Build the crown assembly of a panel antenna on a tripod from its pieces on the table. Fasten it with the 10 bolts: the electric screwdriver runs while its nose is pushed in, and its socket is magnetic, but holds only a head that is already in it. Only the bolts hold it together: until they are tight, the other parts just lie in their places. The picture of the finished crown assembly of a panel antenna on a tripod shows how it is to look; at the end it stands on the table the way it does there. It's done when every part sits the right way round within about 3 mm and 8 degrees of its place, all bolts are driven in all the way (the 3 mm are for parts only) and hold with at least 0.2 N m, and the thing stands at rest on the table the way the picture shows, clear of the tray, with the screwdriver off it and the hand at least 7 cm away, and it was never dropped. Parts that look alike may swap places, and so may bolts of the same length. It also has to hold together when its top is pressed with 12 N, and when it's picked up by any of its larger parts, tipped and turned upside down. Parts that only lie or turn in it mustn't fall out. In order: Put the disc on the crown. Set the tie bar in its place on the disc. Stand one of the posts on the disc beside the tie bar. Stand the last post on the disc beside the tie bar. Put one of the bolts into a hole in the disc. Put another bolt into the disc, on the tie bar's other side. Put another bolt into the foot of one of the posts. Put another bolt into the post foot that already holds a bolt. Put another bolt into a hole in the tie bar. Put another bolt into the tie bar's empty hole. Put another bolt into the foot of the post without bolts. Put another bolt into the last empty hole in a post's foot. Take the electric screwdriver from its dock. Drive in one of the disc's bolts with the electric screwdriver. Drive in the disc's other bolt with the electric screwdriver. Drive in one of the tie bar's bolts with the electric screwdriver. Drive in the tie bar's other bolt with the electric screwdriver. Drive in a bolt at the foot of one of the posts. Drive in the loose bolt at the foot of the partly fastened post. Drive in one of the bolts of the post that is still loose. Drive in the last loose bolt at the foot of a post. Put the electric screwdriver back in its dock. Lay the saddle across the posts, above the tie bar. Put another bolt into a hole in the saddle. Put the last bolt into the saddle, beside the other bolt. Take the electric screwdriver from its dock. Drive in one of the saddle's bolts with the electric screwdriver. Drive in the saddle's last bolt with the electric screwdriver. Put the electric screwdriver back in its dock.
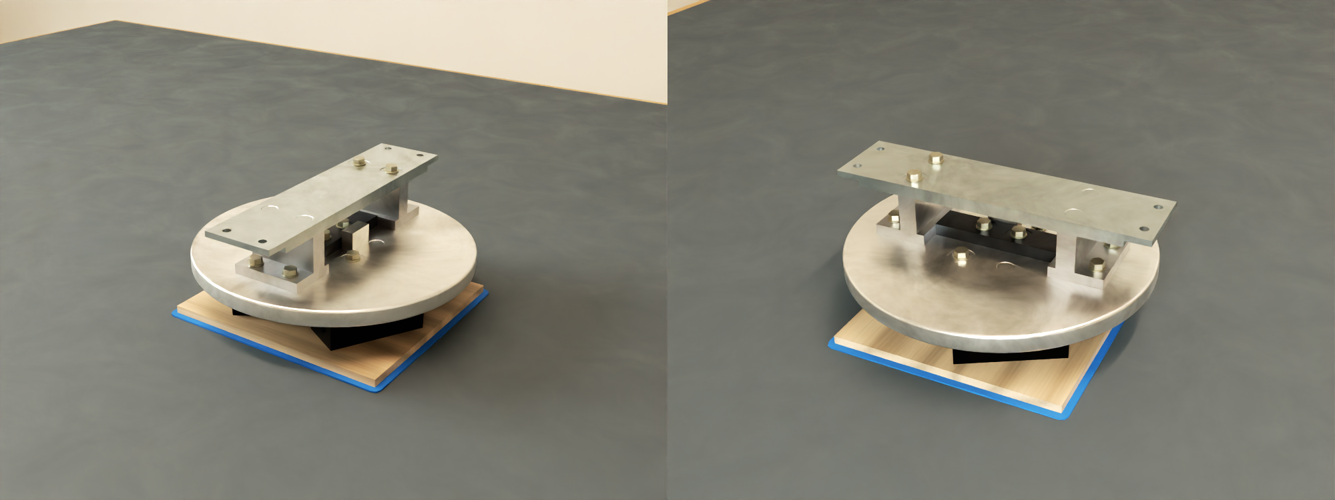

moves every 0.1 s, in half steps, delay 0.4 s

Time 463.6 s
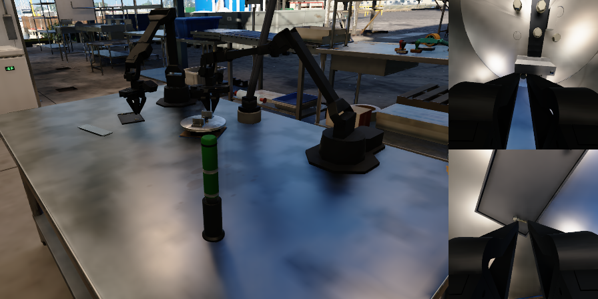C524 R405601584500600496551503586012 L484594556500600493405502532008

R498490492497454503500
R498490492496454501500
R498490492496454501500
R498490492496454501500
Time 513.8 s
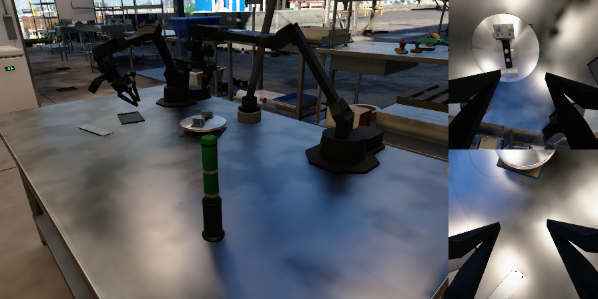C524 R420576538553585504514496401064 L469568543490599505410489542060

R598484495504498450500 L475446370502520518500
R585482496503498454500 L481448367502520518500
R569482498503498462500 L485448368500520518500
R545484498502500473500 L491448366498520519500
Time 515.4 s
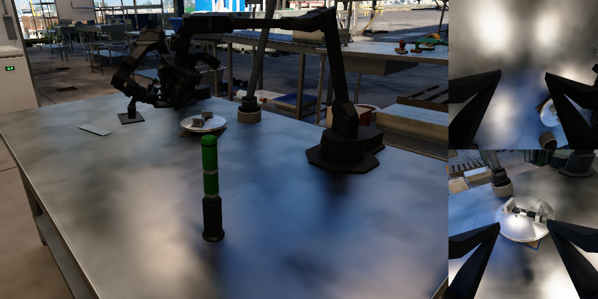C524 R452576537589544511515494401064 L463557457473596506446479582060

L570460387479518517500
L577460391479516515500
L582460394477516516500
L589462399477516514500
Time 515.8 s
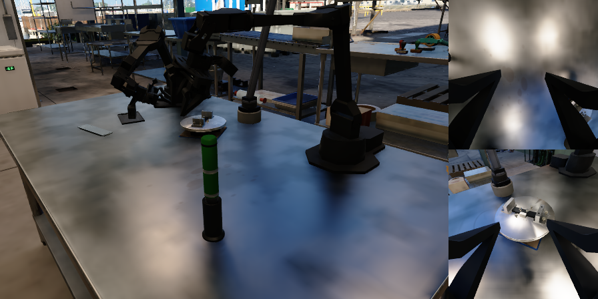C524 R452576537589544511515494401064 L471555436467594503458483589060

L592464402474516512500
L597466407474516510500
L601468412471516509500
L599488417475516506500
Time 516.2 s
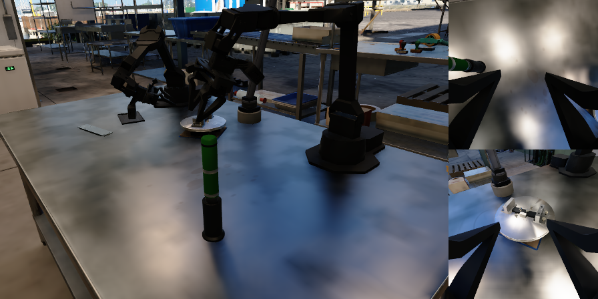C524 R452576537589544511515494401064 L484553418462593497469491595060

L594518420482514500500
L569550436494510493500
L539572456506504490500
L511580477512502489500
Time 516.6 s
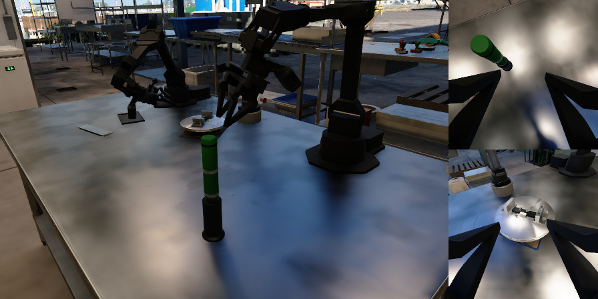C524 R452576537589543511515494401064 L499552403459591489480504598060

L500568490512500491500
L497540497
L498518499
hold
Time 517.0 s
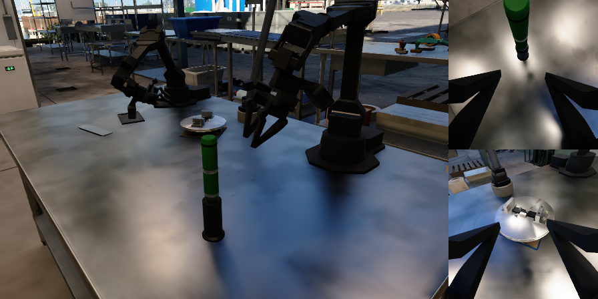C524 R452576537589543511515494401064 L510561392463592489486507599060

L498498499
hold
hold
hold
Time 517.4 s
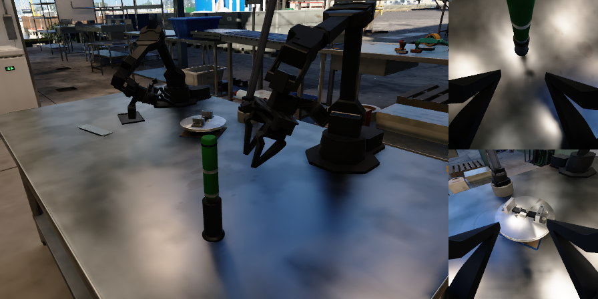C524 R452576537589543511515494401064 L510569392466594493487503599060

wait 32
L491494496
L477492491
L461492484497500503500
L444492480497502503500
L438496480
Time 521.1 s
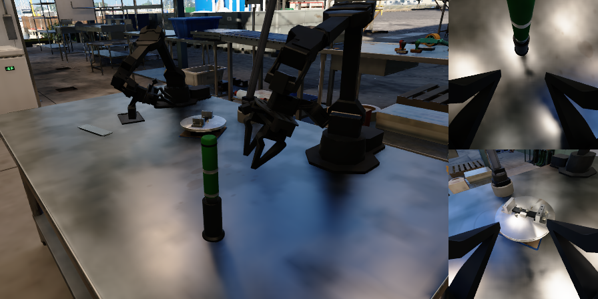C524 R452577537589543511515494401064 L510569392467594493487502599060

L442496481
L453494482
hold
hold
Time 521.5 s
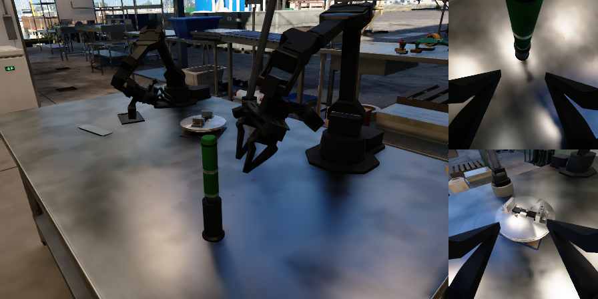C524 R452577537589543511515494401064 L505570390467594493486502599060

L490484494
hold
hold
hold
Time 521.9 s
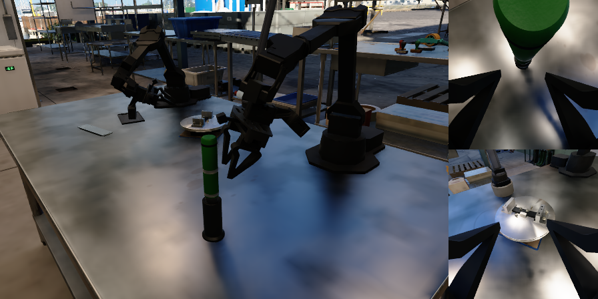C524 R452577537589543511515494401064 L499572388467594494487502599060

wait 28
L483484496
L471484492
L457484492
L449484492
L449484494497500503500
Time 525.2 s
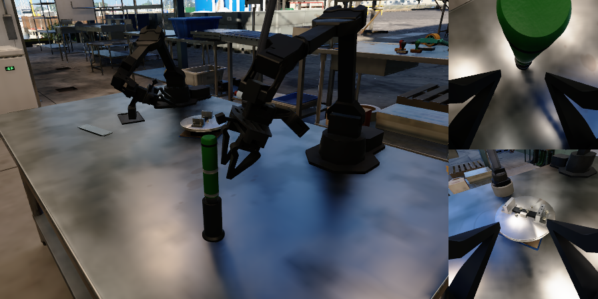C524 R452577538589543511515494401064 L499572388467594494487502599060

L455482494
L468482495
hold
hold
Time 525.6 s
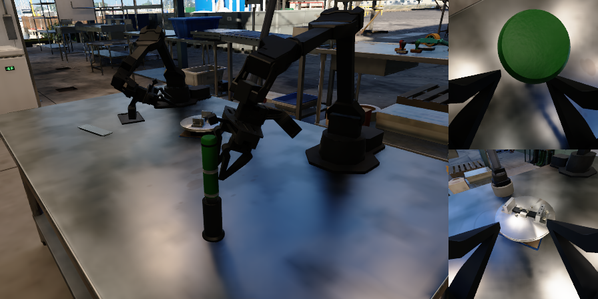C524 R452577538589543511515494401064 L494572387467594494487502599060

hold
L495482495497500503460
L495482495497500503460
L495482495497500503460
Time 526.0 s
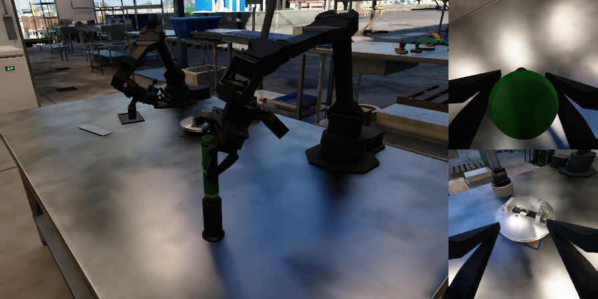C524 R452577538589543511515494401064 L489572387467594494487502599060

L495482495497500503460
L495482497497500503460
L495482497497500503466
hold
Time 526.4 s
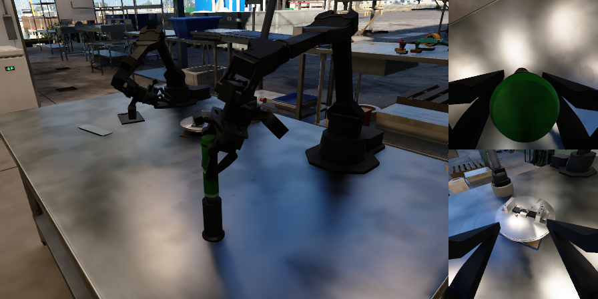C524 R452577538589543511515494401064 L489572386467594493487502599047

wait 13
L495476497497500505500
L497448497493500506500
L497416497492498508500
L500384498
L498364499
L498364499492500508500
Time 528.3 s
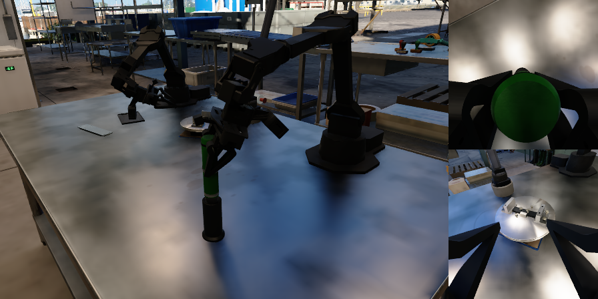C524 R452577538589543511515495401064 L489572386467594493487503599030

L495374503495500505500
L481388523495506505500
L463406550495514505500
L440424586494524508500
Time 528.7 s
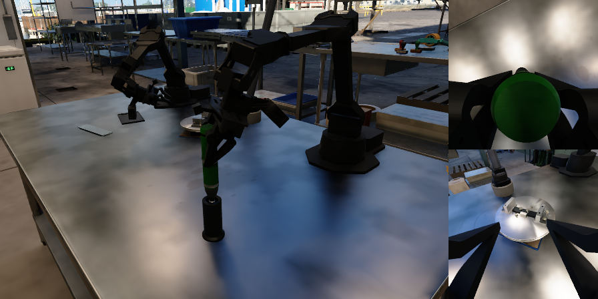C524 R452577538589543511515495401064 L489565386468595493486502599030

L428436614494532510500
L425446627494536510500
L431448632495536512500
L441448631495534512500
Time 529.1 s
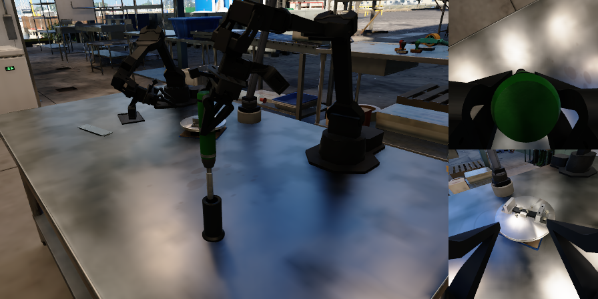C524 R452577538589543511515495401064 L488550388467594493488503599030

L447450634495534512500
L454454634495534512500
L459456639495534512500
L466456642496534511500
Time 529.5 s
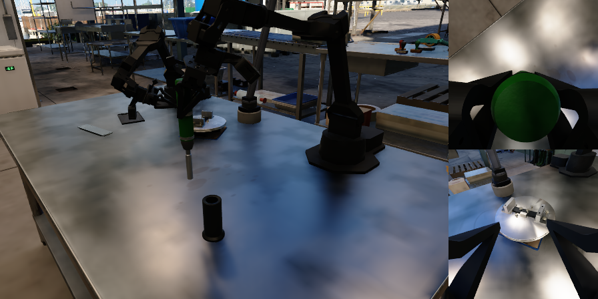C524 R452577538589543511515495401064 L475548406467594500506503600030

L470456643497534513500
L476456643497536513500
L482458642497536513500
L491458642499536513500
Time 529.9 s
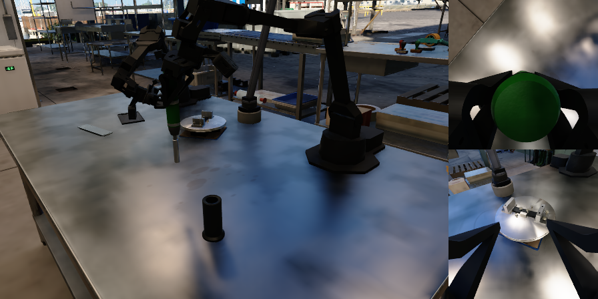C524 R452577538589543511515495401064 L467548427467594506524503597030

L495458643499534513500
L501456644499534513500
L506454645499534513500
L514456645501536512500
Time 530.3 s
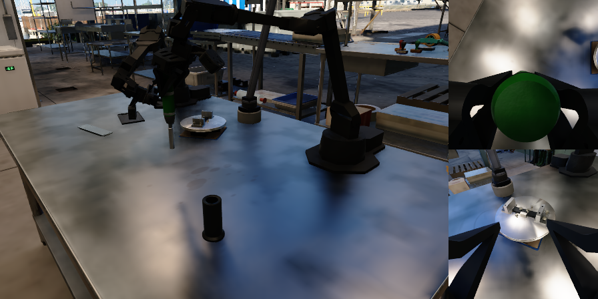C524 R452577538589543511515495401064 L461548449468594512543503590030

L522458643501536512500
L529460641501534512500
L535460640503534512500
L541460638503534512500
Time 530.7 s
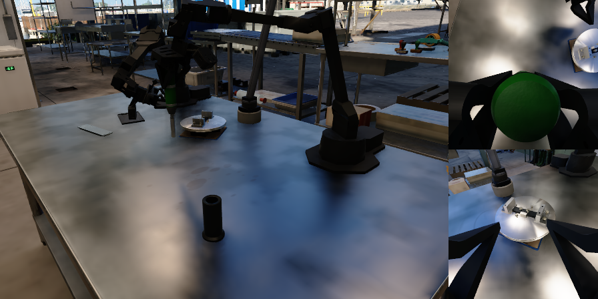C524 R452577538589543511515495401064 L460549472470594518559503580030

L546460635503536512500
L552458632503536512500
L558458630505536511500
L563458627505536511500
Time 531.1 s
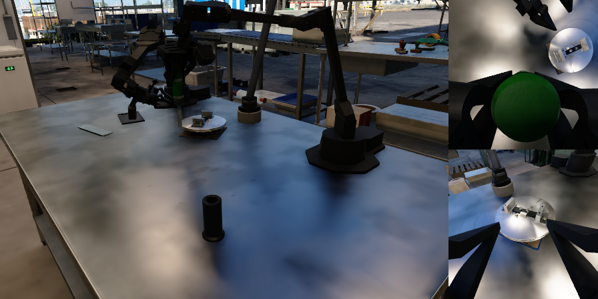C524 R452577538589543511515495401064 L463549495474594524574504567030

L566464622504534509500
L561484611503532505500
L553502594502526501500
L533514562502518500500
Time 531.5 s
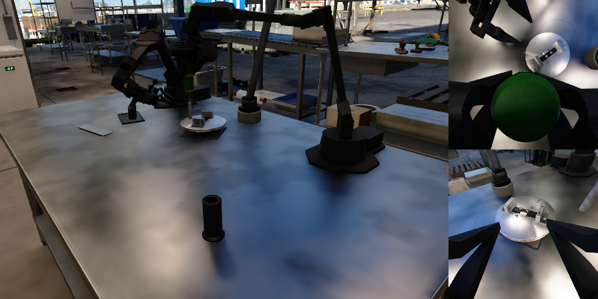C524 R452577538590543511515495401064 L470550516479594528586504551030

L516520531502508500500
L503524512
L499520502
L499508502502500501500
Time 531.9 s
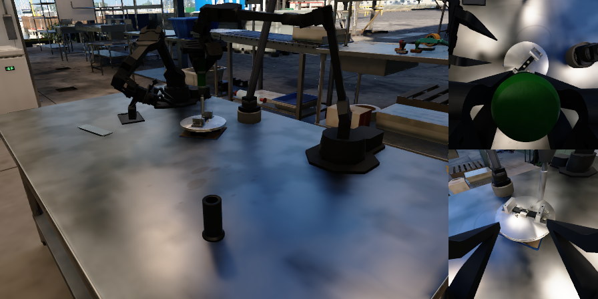C524 R452577538590543511515495401064 L479551535485594532594503534030

hold
hold
hold
hold
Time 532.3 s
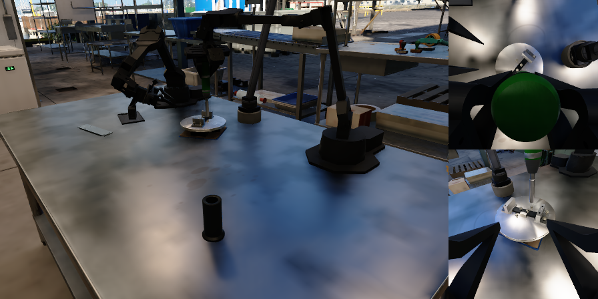C524 R452577538590543511515495401064 L481556538488594532595502531030

hold
hold
hold
hold
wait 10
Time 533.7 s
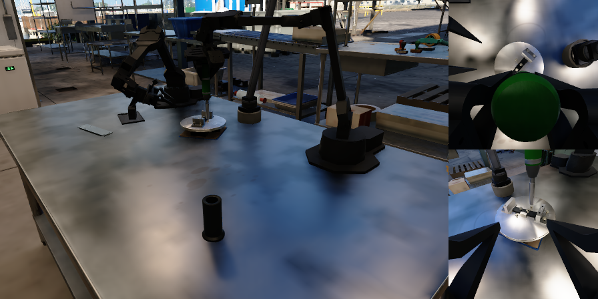C524 R452577538590543511515495401064 L481558539488594531595501531030

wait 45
L496482501503500505500
L494480501
L492482500
L492486500
L492490502503498503500
L492492502
L495494503
L495494503502500501500
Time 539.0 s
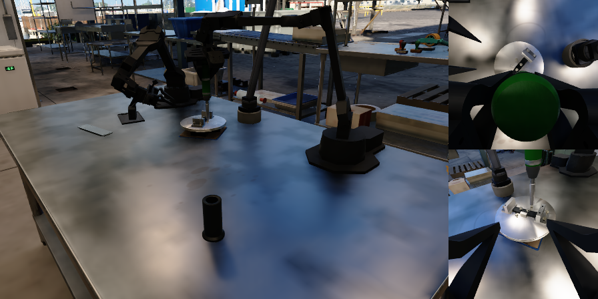C524 R452577538590543511515495401064 L481558538489594531595501531030

L497496503
L497496503
L496492501
L496492501500500502500
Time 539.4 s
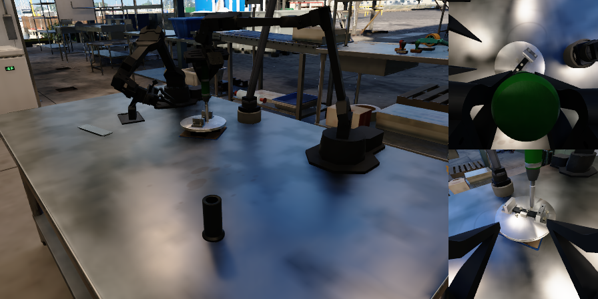C524 R452577538590543511515495401064 L480559538488594531595501531030

hold
hold
hold
hold
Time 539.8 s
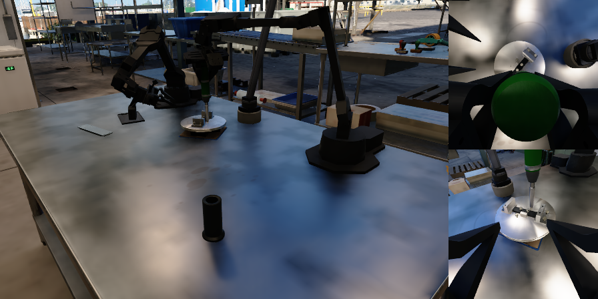C524 R452577538590543511515495401064 L480560539489594531595501531030

hold
hold
hold
hold
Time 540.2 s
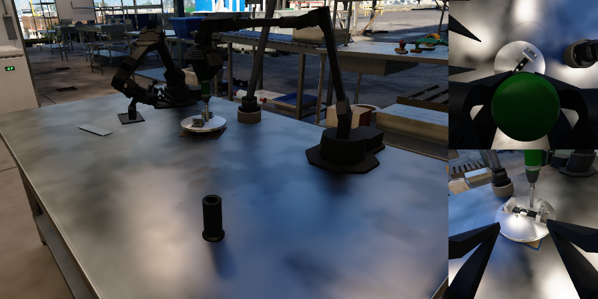C524 R452577538590543511515495401064 L480560539489594531595501531030

hold
hold
hold
hold
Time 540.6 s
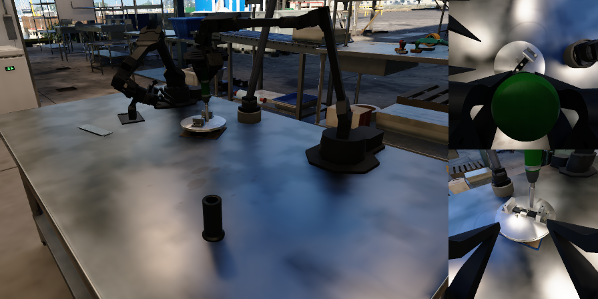C524 R452577538590543511515495401064 L480560539489594531595500531030

hold
hold
hold
hold
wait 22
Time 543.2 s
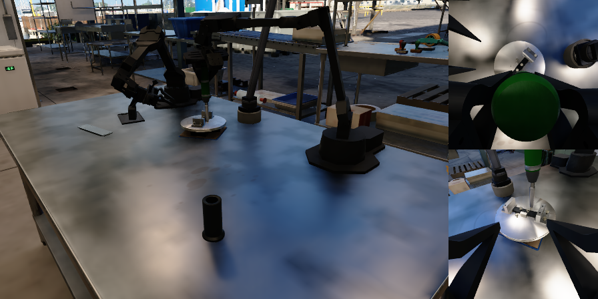C524 R452577538590543511515495401064 L480560539489594531595500531030

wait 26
L498494500
L500498500500502500500
L502502500
L500506500498502499500
L500508498
L500510498
L500508498
L499510496498500499500
hold
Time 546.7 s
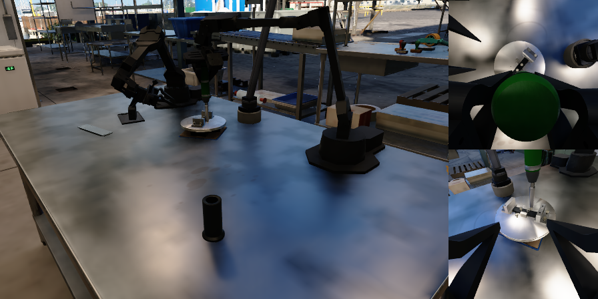C524 R452577538590543512515495401064 L480560539489594531595500531030

L499510496
L499510496
L499510494
hold
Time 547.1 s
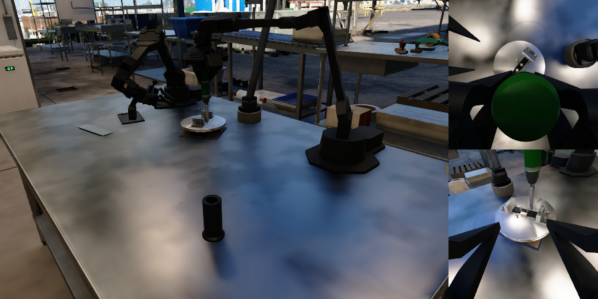C524 R452577538590543512515495401064 L480560539490595531595500531030

L499510494498500499500
L499510494
hold
L499510494
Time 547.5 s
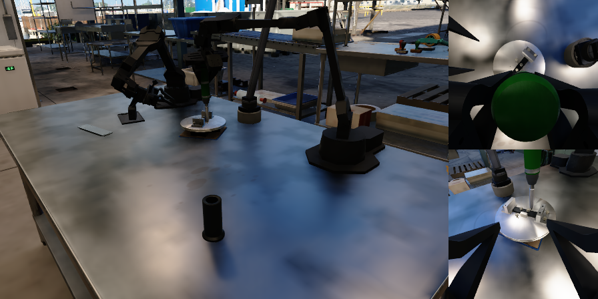C524 R452577538590543512515495401064 L480561539490595531595500531030

L499512494
hold
hold
L497512495
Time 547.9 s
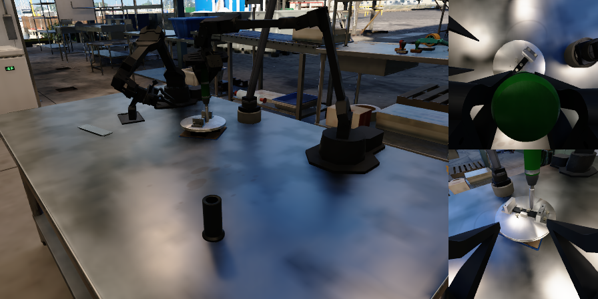C524 R452577538590543512515495401064 L480561539490595531595500531030

L497512495497500497500
hold
hold
hold
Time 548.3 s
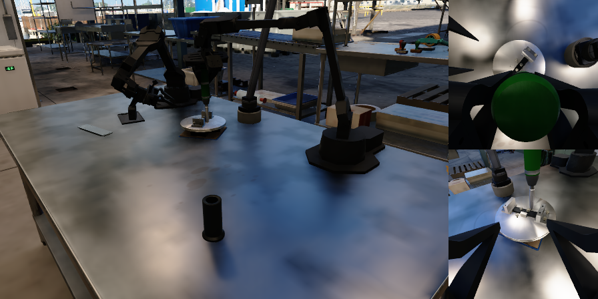C524 R452577538590543512515495401064 L480561539490595531595500531030

L499508494
hold
L499510494
hold
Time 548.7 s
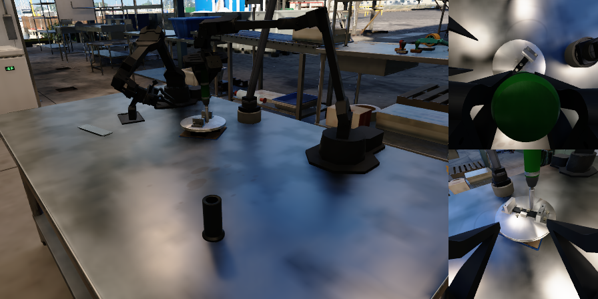C524 R452577538590543512515495401064 L480562539491595531595499530030

hold
hold
L499512496
hold
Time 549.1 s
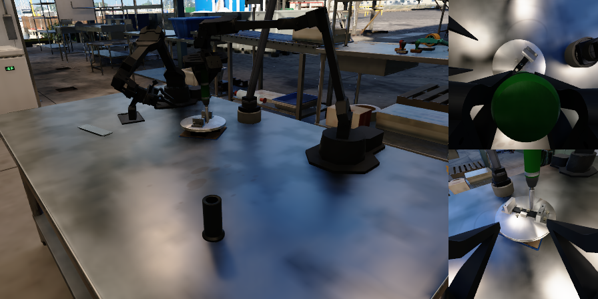C524 R452577538590543512515495401064 L480562539491595531595499531030

hold
L499512494
hold
hold
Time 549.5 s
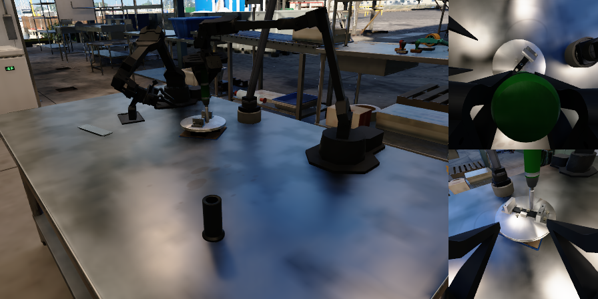C524 R452577538590543512515495401064 L480562539491595531595499531030

L497512495
hold
L497512495
L499512494
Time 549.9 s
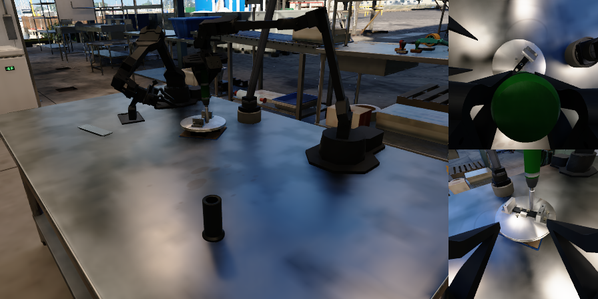C524 R452577538590543512515495401064 L480562539491595530595499531030

L499512496498500499500
hold
L499512496
hold
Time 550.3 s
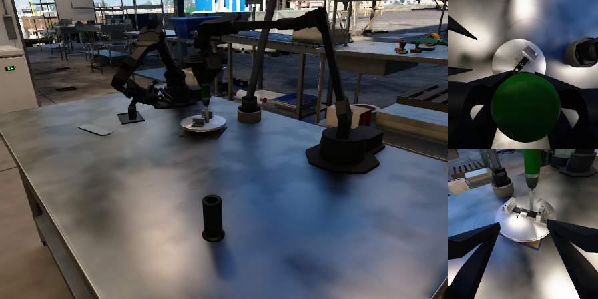C524 R452577538590543512515495401064 L480563539491595530595499531030

L499514496
L499514496498502499500
hold
hold
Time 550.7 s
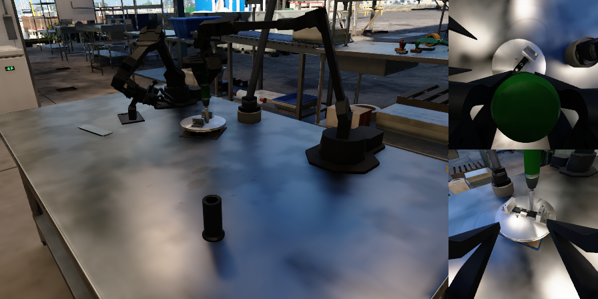C524 R452577538590543512515495401064 L480563539491595530595499531030

hold
hold
hold
hold
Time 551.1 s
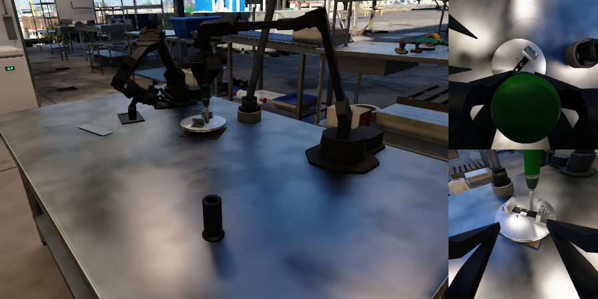C524 R452577538590543512515495401064 L480563539491595530595499532030

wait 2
L497504497
L498478499501500504500
L496458501504500507500
L494454501503498505500
L493452506
L487450513
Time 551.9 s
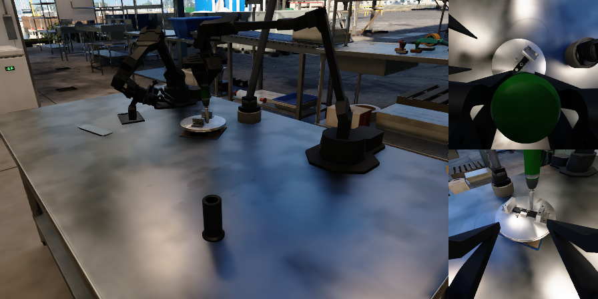C524 R452577538590543512515495401064 L480563539491595530595499532030

L479452524504500507500
L468452540504502509500
L461456550505502511500
L463464552505502511500
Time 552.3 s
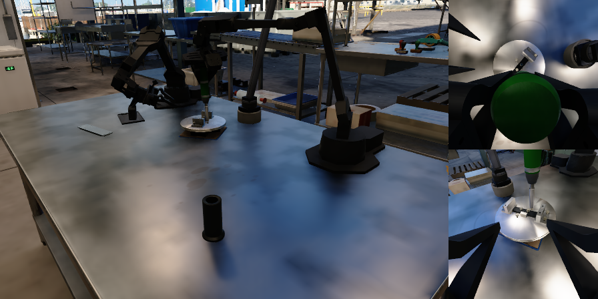C524 R452577538590543512515495401064 L479560539491595530595499533030

L473472541505502511500
L487470524505502511500
L496466509505502511500
hold
